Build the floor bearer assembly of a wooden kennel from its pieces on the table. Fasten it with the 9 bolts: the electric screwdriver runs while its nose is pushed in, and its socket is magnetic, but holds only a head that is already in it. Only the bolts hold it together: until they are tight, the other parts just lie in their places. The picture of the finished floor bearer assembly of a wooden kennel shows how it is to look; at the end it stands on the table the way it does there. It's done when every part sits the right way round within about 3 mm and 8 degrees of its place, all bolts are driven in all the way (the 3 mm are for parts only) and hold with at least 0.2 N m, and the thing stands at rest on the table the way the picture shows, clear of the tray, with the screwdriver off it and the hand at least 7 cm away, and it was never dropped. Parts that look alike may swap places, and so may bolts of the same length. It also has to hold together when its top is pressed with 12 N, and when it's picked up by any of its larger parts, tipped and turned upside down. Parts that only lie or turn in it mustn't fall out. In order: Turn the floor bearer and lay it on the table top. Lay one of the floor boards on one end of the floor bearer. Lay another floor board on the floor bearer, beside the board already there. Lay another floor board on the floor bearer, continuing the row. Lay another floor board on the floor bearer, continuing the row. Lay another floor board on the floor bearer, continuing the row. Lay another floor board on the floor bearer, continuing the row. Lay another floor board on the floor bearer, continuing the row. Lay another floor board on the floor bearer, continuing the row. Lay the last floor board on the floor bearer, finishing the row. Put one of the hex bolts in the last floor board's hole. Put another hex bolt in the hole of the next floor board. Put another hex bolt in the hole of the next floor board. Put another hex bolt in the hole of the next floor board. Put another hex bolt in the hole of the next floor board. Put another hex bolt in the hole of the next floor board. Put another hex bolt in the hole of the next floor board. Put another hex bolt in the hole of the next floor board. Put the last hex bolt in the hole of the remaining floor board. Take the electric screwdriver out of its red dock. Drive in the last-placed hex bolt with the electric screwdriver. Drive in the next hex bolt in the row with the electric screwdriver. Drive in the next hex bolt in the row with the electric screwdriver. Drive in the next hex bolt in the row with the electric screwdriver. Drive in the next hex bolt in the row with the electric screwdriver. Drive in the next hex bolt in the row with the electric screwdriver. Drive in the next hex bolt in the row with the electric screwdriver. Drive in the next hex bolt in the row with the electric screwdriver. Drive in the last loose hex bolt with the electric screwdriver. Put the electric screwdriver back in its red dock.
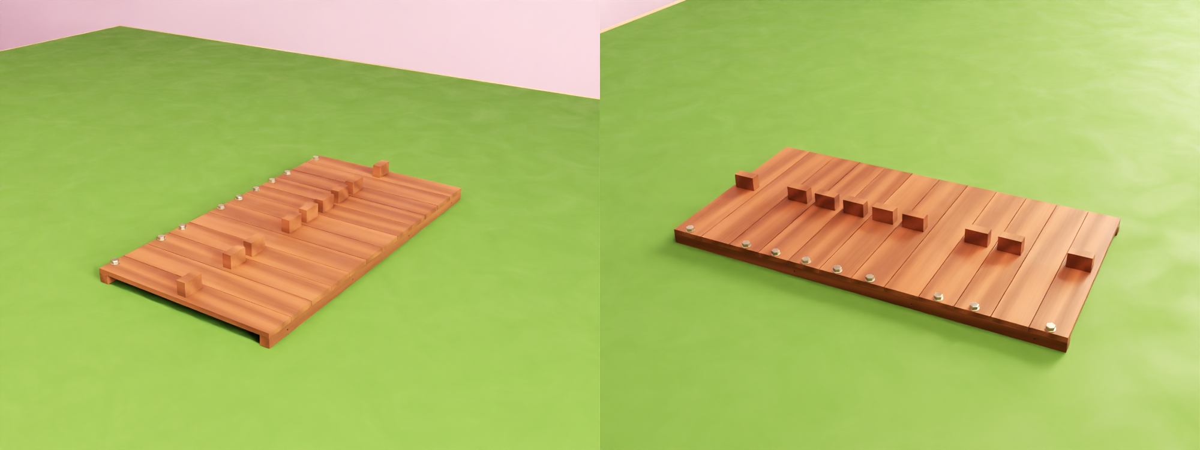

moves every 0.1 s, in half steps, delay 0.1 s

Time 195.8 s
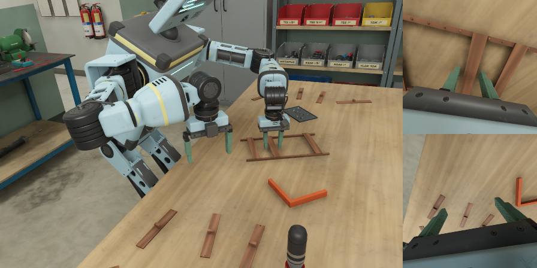C528 R496626459499600500595501531110e424581433 L558665531500600501400500498045e561600607

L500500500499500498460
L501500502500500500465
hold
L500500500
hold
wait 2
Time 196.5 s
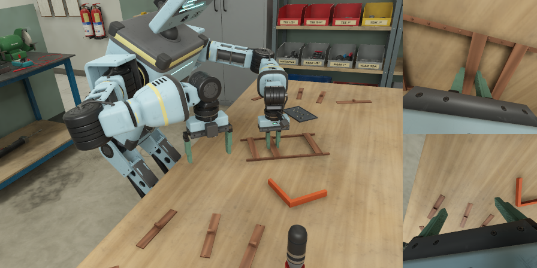C528 R496626459499600500595501531110e424581433 L559665531500600500400500498024e561600607

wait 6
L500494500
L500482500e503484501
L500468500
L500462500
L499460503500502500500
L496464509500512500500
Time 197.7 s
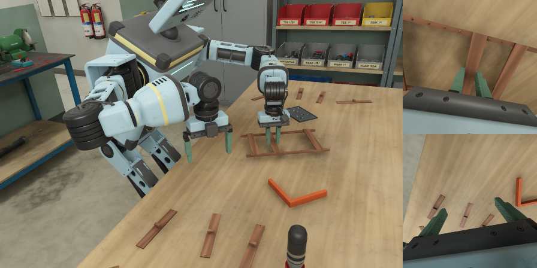C528 R496626459499600500595501531110e424581433 L558661531500600500400500498024e561596608

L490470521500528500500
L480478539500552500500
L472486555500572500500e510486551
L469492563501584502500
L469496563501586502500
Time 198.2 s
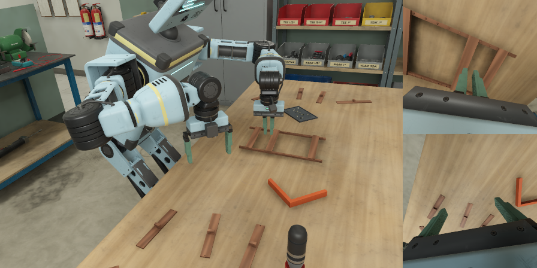C528 R496626459499600500595501531110e424581433 L554653539501600500406501533005e564592615

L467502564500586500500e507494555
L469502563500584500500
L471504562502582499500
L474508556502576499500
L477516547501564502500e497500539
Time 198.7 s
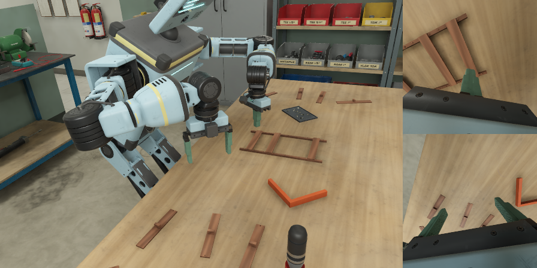C528 R496626459500600500595501531110e424582433 L546652556501600500457501590000e565591630

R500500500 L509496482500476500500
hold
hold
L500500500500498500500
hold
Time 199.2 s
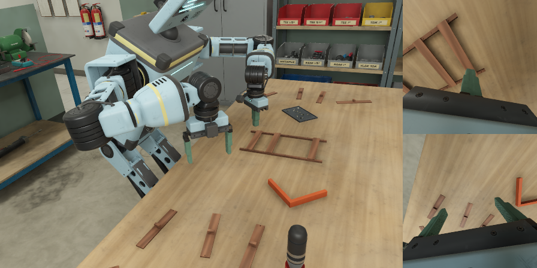C528 R496626459499600500595501531110e424581433 L546653556501600500461500592000e565591631

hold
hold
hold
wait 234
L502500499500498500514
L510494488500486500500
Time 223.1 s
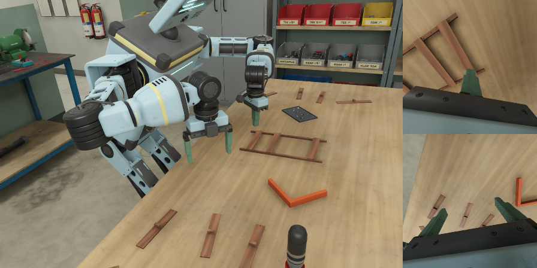C528 R496626459499600500595501531110e424581433 L546653556501600500460501592000e565591631

L521488476500472500538
L535482458500454500500
L546478445498438501516
L550480439498430501500
L547490443501432502500e496494448
